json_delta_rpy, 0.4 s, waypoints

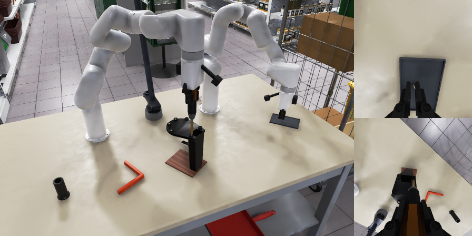R 498 21 381, 0 0 -100, 62 -78 0, 30. L 338 625 52, 0 0 -100, -70 71 0, 9. Camera 1282 -328 856, -78 29 -55, 36 93 -3

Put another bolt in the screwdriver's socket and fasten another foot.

{"right": {"position": {"x": -3.4, "y": -2.5, "z": 0.0}, "rotation": {"roll": 0.1, "pitch": 0.0, "yaw": 0.0}, "grip": 0.23}, "left": {"position": {"x": 0.0, "y": 0.0, "z": 0.1}}}
